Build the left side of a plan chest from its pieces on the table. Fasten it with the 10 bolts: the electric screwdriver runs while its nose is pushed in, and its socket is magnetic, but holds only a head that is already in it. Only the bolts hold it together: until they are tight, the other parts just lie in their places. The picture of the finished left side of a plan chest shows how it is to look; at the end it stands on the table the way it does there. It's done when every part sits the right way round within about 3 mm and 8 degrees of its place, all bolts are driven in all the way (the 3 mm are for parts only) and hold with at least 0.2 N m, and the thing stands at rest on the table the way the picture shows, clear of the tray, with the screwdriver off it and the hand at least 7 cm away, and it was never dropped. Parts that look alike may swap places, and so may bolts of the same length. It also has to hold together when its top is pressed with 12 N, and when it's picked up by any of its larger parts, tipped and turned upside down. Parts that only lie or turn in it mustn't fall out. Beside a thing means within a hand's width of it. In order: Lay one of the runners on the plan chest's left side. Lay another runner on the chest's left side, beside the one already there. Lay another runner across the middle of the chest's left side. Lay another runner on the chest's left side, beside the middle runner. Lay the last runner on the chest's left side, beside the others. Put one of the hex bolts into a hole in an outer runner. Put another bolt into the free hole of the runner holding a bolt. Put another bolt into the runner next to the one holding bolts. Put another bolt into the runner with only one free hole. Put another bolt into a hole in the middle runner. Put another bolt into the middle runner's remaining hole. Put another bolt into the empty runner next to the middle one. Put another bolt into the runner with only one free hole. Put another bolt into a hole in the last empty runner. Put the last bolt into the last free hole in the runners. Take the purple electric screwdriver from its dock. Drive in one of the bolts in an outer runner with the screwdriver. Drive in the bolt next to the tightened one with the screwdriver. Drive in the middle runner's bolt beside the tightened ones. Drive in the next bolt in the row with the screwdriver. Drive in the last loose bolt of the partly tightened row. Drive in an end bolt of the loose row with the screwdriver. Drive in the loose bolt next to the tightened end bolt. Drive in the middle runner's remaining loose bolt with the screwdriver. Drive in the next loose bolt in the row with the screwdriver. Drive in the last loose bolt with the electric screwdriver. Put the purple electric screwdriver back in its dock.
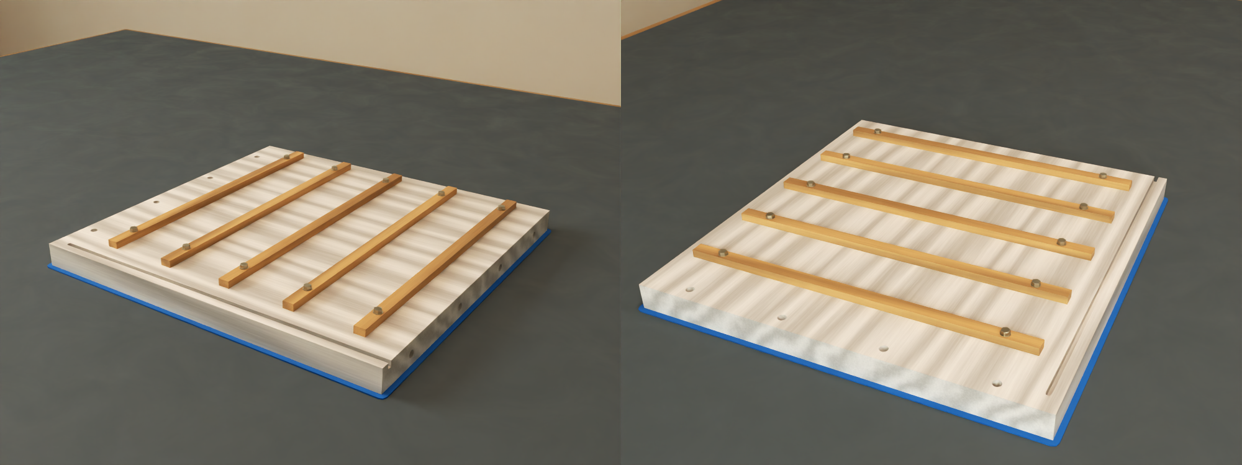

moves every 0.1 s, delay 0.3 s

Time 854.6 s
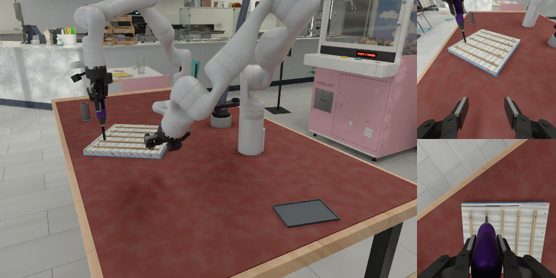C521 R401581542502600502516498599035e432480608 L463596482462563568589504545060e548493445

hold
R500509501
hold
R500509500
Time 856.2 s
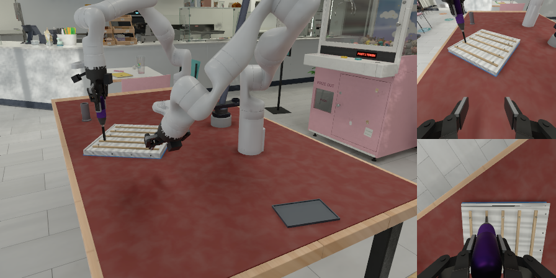C521 R401581542502600502516498599035e432480608 L463596482462563568589504545060e548493445

hold
hold
hold
hold
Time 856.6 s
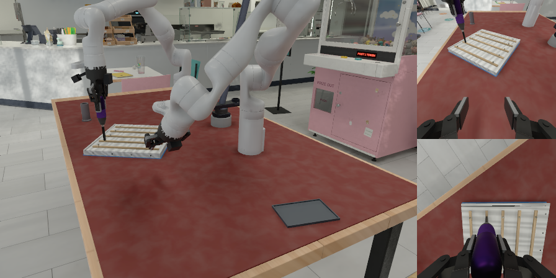C521 R401581542502600502516498599035e432480608 L463596482462563568589504545060e548493445

hold
hold
R500505500
R500502500
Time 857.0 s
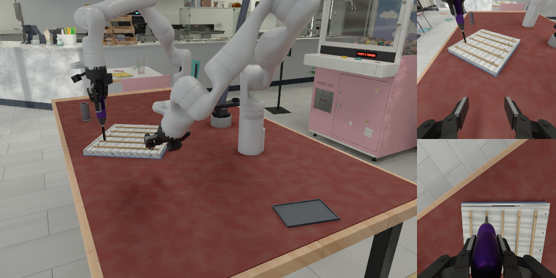C521 R401581542502600502516498599035e432480608 L463596482462563568589504545060e548493445

R500499501
R500498501
R500497501
R500495500
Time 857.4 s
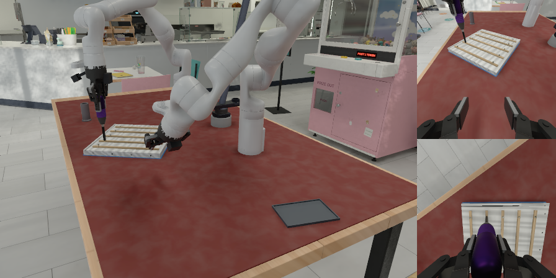C521 R401581542502600502516498599035e432480608 L463596482462563568589504545060e548493445

R500492500
R500489500
R500489499
R501492496
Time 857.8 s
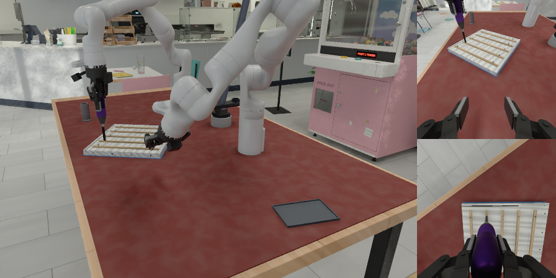C521 R401579543502600502516498599035e432479608 L463596482462563568589504545060e548493445

R501492486
R501492476
R500494471500499500500
R500498472
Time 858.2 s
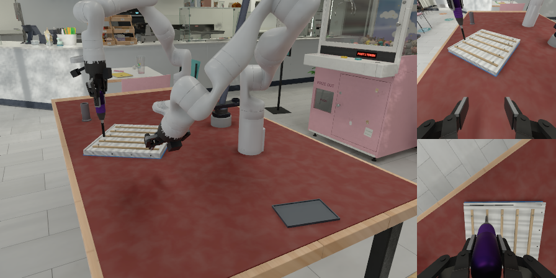C521 R401576541502600502516498599035e432479609 L463596482462563568589504545060e548493445

R500502481
R500503489
R499502495
hold
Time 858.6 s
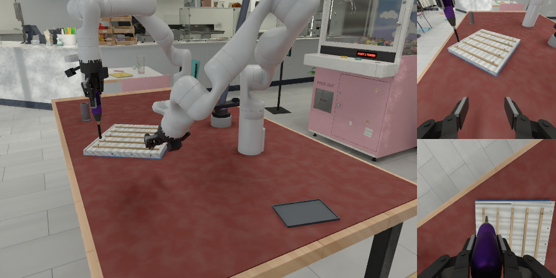C521 R401575529502600502515497599035e430491599 L463596482462563568589504545060e548493445

hold
hold
hold
hold
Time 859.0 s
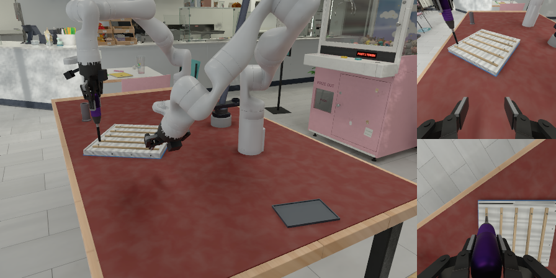C521 R401576528502600502515498599035e430492598 L463596482462563568589504545060e548493445

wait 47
R499499501
R497500501499500500500
R495502502
R496503502499500500500
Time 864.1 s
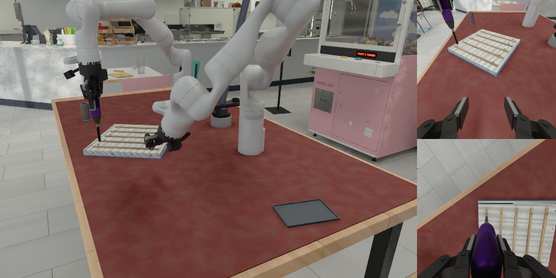C521 R401576528502600502515498599035e430492598 L463596482462563568589504545060e548493445

R498504501499500500500
R499502500
hold
R500499500
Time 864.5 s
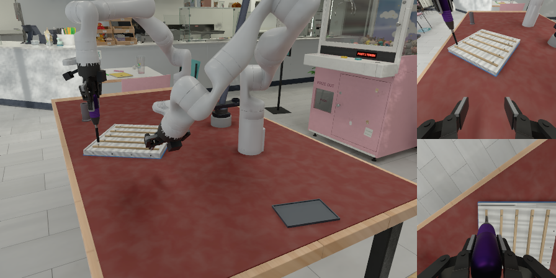C521 R399577529502600500515499599035e429491600 L463596482462563568589504545060e548493445

hold
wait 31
R500499500499500500500
R500499501
hold
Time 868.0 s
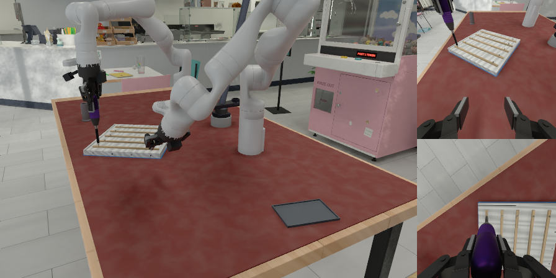C521 R399578529502600500515500599035e429490600 L463596482462563568589504545060e548493445

hold
hold
hold
hold
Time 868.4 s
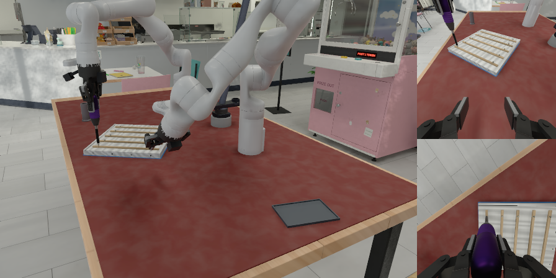C521 R399578529502600499515500599035e429489600 L463596482462563568589504545060e548493445

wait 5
R500500500
R500503500
R500506500
R500507499
R500506499
R500509500
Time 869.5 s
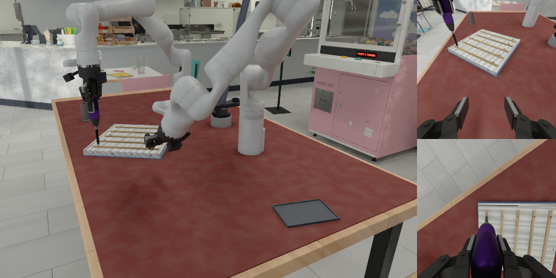C521 R399579529502600499515501599035e429490600 L463596482462563568589504545060e548493445

R500508500
R500508500
R500507499
R500508500
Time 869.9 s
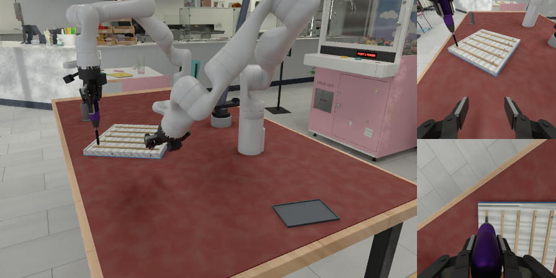C521 R399580529502600499515500599035e429490600 L463596482462563568589504545060e548493445

R500509500
hold
R500509500
R500510500
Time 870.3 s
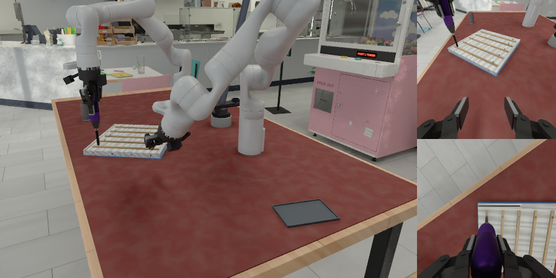C521 R399580529502600500515500599035e429490600 L463596482462563568589504545060e548493445

hold
R500510500
R500511500
hold
